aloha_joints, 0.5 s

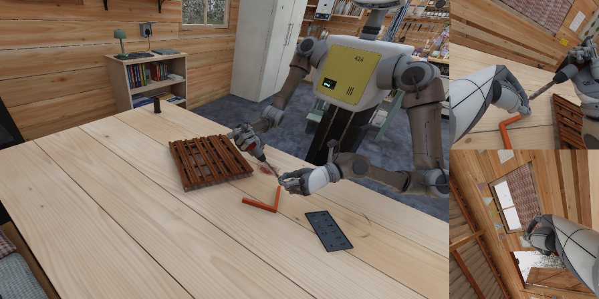R joints 32 -3 -12 72 162 -30 -15, 705 94 327, 4 56 83, 100 4 -7, 0, tips 25 84 119, 25 93 111, 6 51 83, -13 45 79. L joints 10 39 -30 117 10 -38 100, 633 182 144, 37 -77 -51, -91 -41 -5, 0, tips 19 -44 123, 20 -56 124, 7 -49 67, -11 -47 60. Torso joints 730. Base. Camera 1104 475 605, -50 -65 -57, -83 55 9
[0.176, 0.684, -0.525, 2.037, 0.173, -0.670, 1.737, 0.00, 0.019, -0.044, 0.123, 0.020, -0.056, 0.124, 0.007, -0.049, 0.067, -0.011, -0.047, 0.060, 0.557, -0.056, -0.206, 1.258, 2.833, -0.520, -0.263, 0.00, 0.025, 0.084, 0.119, 0.025, 0.093, 0.111, 0.006, 0.051, 0.083, -0.013, 0.045, 0.079, 0.730, 0.000, 0.000, 0.000]

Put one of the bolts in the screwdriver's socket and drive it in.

[0.174, 0.602, -0.493, 2.088, 0.135, -0.888, 1.845, 0.00, 0.019, -0.053, 0.119, 0.021, -0.049, 0.120, 0.007, -0.049, 0.067, -0.011, -0.046, 0.061, 0.555, -0.059, -0.206, 1.261, 2.835, -0.516, -0.263, 0.00, 0.028, 0.096, 0.109, 0.025, 0.082, 0.107, 0.006, 0.051, 0.080, -0.012, 0.047, 0.077, 0.730, 0.000, 0.000, 0.001]
